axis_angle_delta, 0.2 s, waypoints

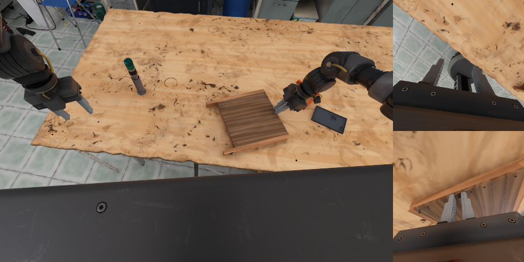R 526 -412 48, 0 38 -93, -100 0 0, 13. L 419 350 269, 0 0 -100, 26 -96 0, 60. Base. Camera 112 -4 720, 44 -3 -90, -6 -100 0

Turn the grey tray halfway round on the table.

right position: 0.0 0.0 0.2
left position: 0.0 0.0 0.0
base: 0.0 0.0 0.0
